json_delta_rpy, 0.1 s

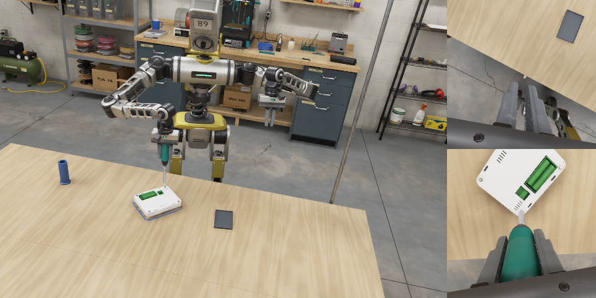R 415 -159 204, 0 0 -100, -10 -99 0, 34. L 380 280 369, 21 0 -98, 0 -100 0, 11. Base. Camera 1791 -87 1036, -86 11 -49, 8 99 9

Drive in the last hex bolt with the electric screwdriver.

{"right": {"position": {"x": -1.8, "y": 0.9, "z": -4.0}, "grip": 0.00}}
